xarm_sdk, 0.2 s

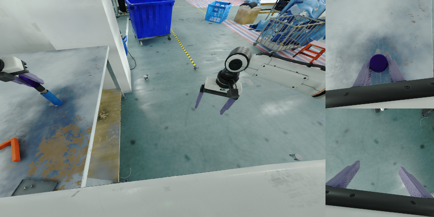R 440 -274 87, 0 0 -100, 40 92 0, 114. L 642 596 159, 47 17 -87, 34 -94 0, 37. Base. Head -6 54. Camera 143 -7 531, 58 -6 -81, -10 -99 0
right.set_servo_cartesian([439.8, -273.9, 87.2, 179.9, -0.1, 156.3])
right.set_gripper_position(755)
left.set_servo_cartesian([642.2, 596.2, 158.9, -179.8, -29.8, 19.8])
left.set_gripper_position(245)
base.move(0.0, 0.0, 0.0)
head.move(-6.0, 54.0)

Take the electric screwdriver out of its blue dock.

right.set_servo_cartesian([439.3, -274.5, 87.5, 179.8, -0.1, 156.3])
left.set_servo_cartesian([642.2, 596.2, 177.9, -179.9, -29.9, 19.9])
left.set_gripper_position(179)
